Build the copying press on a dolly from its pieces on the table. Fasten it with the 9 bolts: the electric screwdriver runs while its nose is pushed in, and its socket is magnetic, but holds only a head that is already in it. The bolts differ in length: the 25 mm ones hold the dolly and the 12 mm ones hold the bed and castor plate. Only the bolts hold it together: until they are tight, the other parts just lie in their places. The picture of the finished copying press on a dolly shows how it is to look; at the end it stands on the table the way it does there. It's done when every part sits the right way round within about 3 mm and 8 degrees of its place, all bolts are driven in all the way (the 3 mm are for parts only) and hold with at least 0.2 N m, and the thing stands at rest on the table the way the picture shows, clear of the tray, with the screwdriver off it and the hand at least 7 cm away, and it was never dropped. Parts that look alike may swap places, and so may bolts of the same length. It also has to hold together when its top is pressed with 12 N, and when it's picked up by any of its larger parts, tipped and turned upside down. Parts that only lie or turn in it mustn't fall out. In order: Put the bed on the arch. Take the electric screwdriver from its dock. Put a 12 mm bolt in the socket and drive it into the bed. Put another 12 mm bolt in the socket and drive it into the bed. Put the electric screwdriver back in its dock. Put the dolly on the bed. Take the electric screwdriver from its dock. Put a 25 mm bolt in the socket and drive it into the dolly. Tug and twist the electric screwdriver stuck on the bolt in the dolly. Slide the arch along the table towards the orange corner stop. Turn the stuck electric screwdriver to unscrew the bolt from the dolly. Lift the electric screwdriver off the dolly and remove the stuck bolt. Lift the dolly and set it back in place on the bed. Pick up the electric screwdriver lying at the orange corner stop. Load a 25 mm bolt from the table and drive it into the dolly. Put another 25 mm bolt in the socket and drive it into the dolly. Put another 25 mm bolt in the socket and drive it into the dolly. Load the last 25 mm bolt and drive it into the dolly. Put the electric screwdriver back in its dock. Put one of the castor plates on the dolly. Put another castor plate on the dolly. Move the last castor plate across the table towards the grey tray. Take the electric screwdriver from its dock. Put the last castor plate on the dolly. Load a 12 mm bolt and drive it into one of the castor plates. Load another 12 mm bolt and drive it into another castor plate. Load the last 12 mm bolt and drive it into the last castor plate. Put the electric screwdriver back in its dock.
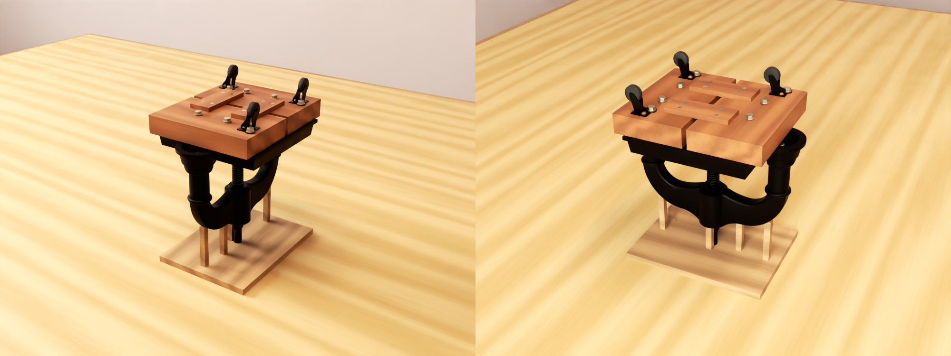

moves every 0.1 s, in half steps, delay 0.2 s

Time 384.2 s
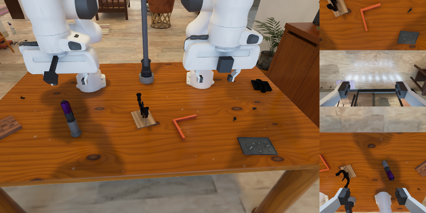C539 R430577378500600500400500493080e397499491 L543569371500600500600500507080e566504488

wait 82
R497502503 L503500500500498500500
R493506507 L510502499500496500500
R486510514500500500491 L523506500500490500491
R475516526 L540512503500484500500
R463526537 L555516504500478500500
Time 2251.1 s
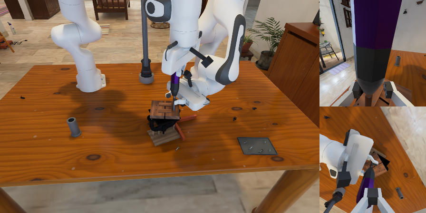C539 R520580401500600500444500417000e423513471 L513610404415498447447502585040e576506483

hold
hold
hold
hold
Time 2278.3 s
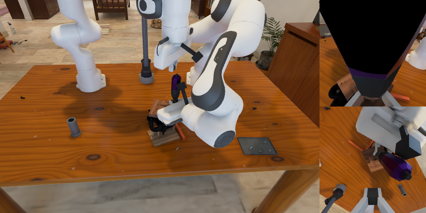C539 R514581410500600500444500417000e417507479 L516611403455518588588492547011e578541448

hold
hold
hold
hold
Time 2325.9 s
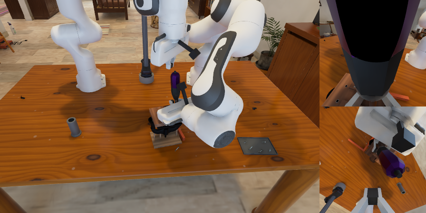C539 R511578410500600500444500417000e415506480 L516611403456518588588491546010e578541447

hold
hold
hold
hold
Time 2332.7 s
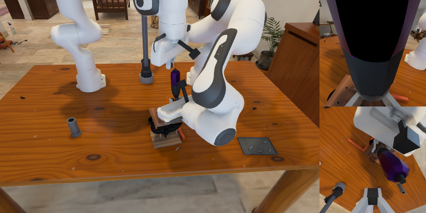C539 R511578410500600500444500417000e415506480 L516609403456518588588491546010e578540448

hold
hold
hold
hold
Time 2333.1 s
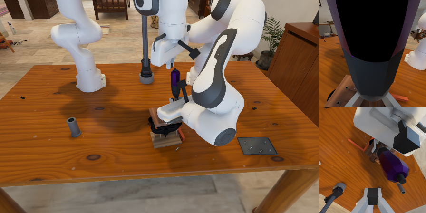C539 R511578410500600500444500417000e415506480 L516609403456518588588491546010e578540448

hold
hold
hold
hold
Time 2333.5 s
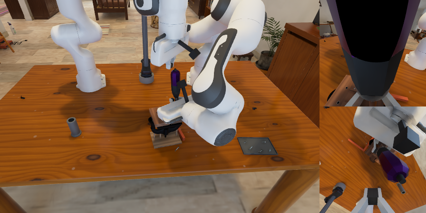C539 R511578410500600500444500417000e415506480 L516609403456518588588491546010e578540448

hold
hold
hold
hold
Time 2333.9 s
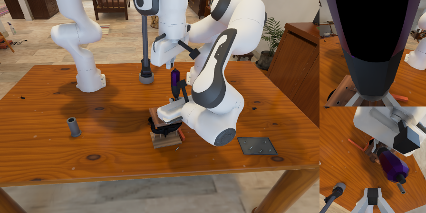C539 R511578410500600500444500417000e415506480 L516609403456518588588491546010e578540448

hold
hold
hold
hold
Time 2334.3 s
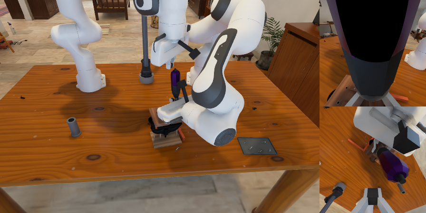C539 R511578410500600500444500417000e415506480 L516609403456518588588491546010e578540448

hold
hold
hold
hold
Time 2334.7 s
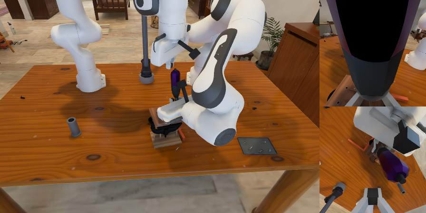C539 R511578410500600500444500417000e415506480 L516609403456518588588491546010e578540448

hold
hold
hold
hold
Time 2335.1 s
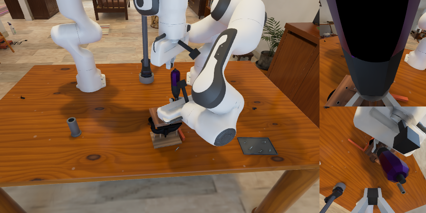C539 R511578410500600500444500417000e415506480 L516609403456518588588491546010e578540448

hold
hold
hold
hold
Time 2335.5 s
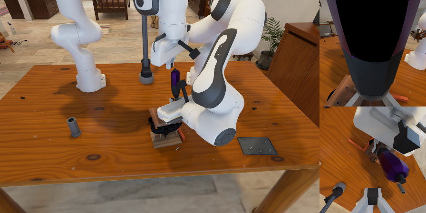C539 R511578410500600500444500417000e415506480 L516609403456518588588491546010e578540448

hold
hold
hold
hold
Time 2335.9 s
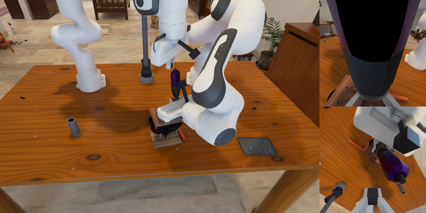C539 R511578410500600500444500417000e415506480 L516609403456518588588491546010e578540448

hold
hold
hold
hold
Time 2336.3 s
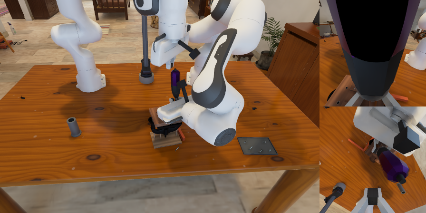C539 R511578410500600500444500417000e415506480 L516609403456518588588491546010e578540448

hold
hold
hold
hold
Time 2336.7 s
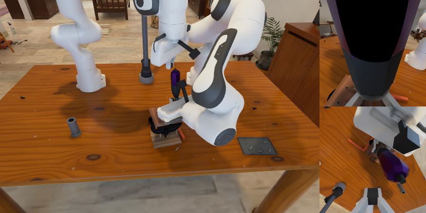C539 R511578410500600500444500417000e415506480 L516609403456518588588491546010e578540448

hold
hold
hold
hold
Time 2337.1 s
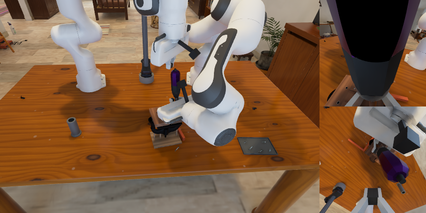C539 R511578410500600500444500417000e415506480 L516609403456518588588491546010e578540448

hold
hold
hold
hold
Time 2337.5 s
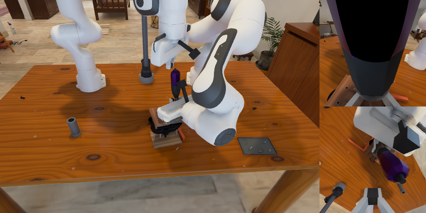C539 R511578410500600500444500417000e415506480 L516609403456518588588491546010e578540448

hold
hold
hold
hold
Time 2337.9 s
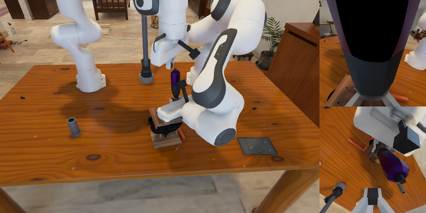C539 R511578410500600500444500417000e415506480 L516609403456518588588491546010e578540448

hold
hold
hold
hold
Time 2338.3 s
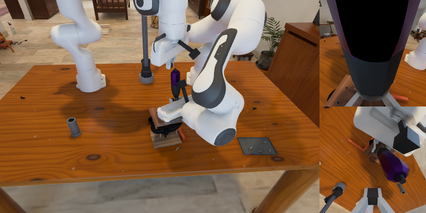C539 R511578410500600500444500417000e415506480 L516609403456518588588491546010e578540448

hold
hold
hold
hold
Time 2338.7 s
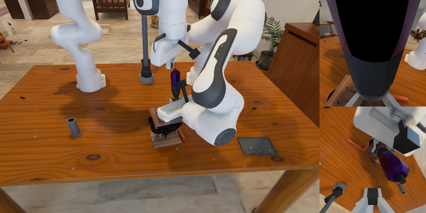C539 R511578410500600500444500417000e415506480 L516609403456518588588491546010e578540448

hold
hold
hold
hold
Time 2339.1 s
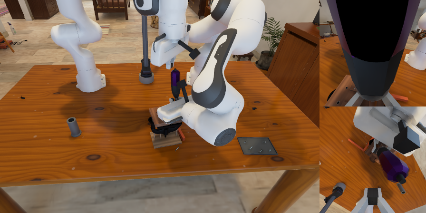C539 R511578410500600500444500417000e415506480 L516609403456518588588491546010e578540448

hold
hold
hold
hold
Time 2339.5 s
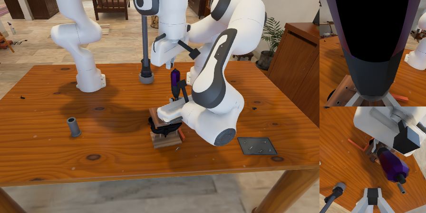C539 R511578410500600500444500417000e415506480 L516609403456518588588491546010e578540448

hold
hold
hold
hold
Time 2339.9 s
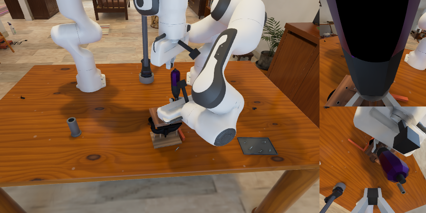C539 R511578410500600500444500417000e415506480 L516609403456518588588491546010e578540448

hold
hold
hold
hold
